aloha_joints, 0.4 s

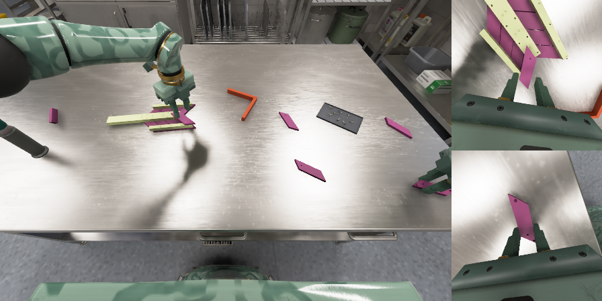R joints 63 93 -72 94 -113 80 90, 386 -577 16, 0 -1 -100, -93 36 0, 27. L joints 111 18 -116 67 -99 84 67, 631 148 70, 3 2 -100, 73 -68 1, 34. Torso joints 219. Base. Head 0 56. Camera 191 0 480, 56 0 -83, 0 -100 0
[1.936, 0.319, -2.027, 1.161, -1.735, 1.464, 1.173, 0.31, 1.092, 1.619, -1.250, 1.645, -1.973, 1.395, 1.574, 0.25, 0.219, 0.000, 0.000, 0.000, -0.002, 0.976]

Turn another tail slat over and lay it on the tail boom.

[1.936, 0.319, -2.027, 1.160, -1.735, 1.464, 1.172, 0.31, 1.122, 1.658, -1.184, 1.679, -1.997, 1.514, 1.526, 0.00, 0.219, 0.000, 0.000, 0.000, -0.001, 0.976]
